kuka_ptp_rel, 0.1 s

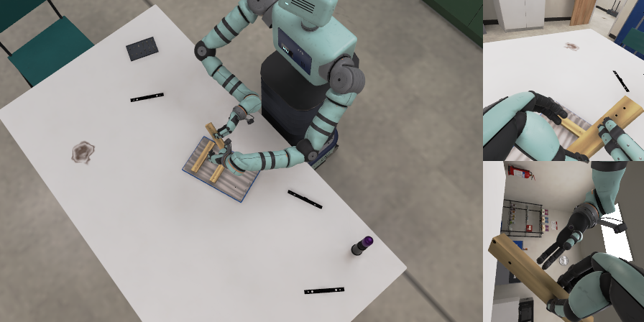R joints 63 26 -93 106 4 -115 101, 491 -12 223, 85 -32 -41, 52 59 61, 10, tips 13 26 105, 18 49 105, 4 50 105. L joints 49 21 -18 75 99 -101 68, 525 46 231, -52 -59 -61, -85 33 41, 55, tips 13 -6 104, 18 -73 105, 3 -73 105. Torso joints 312. Base. Camera 829 668 1909, -19 -29 -94, -76 64 -5

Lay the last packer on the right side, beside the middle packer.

R: GRIP(0.0)
L: GRIP(55.4)
